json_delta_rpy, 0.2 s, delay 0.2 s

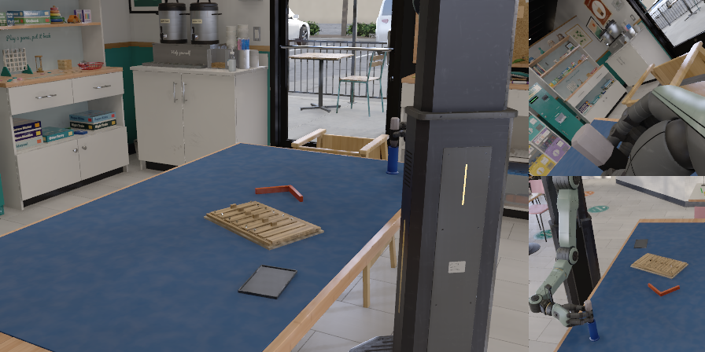R 586 -85 160, 10 98 -19, 99 -10 -1, 23, tips 18 35 148, 31 77 150, 8 78 150, -14 52 67. Base. Camera -1552 682 637, 95 -11 -28, -12 -99 -1

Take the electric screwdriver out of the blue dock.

{"arm": {"position": {"x": -1.0, "y": -0.5, "z": 36.8}, "grip": 0.07}}
